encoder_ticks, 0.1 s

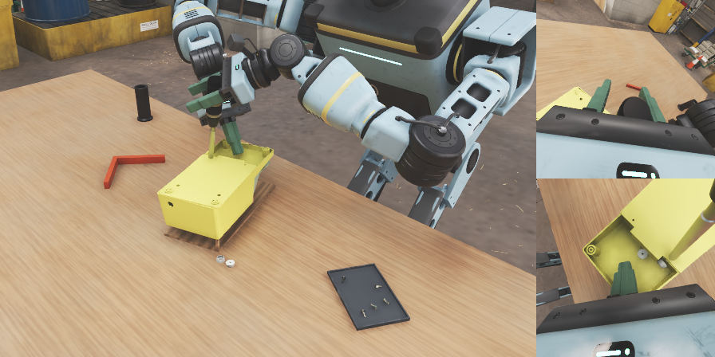R joints 145 52 -122 120 -70 40 154, 461 -138 109, 9 54 -84, 99 -16 0, 0. L joints 108 12 -66 103 -141 60 55, 575 -131 268, 61 -68 -41, -66 -72 21, 50. Torso joints 336. Base. Camera 1160 668 656, -61 -61 -51, -71 70 0
3694,2641,654,3418,1253,2504,3800,0,3273,2183,1293,3220,445,2728,2672,50,336,0,0,2048

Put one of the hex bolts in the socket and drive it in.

3688,2635,647,3415,1241,2496,3805,0,3266,2212,1293,3234,497,2672,2607,50,336,0,0,2048
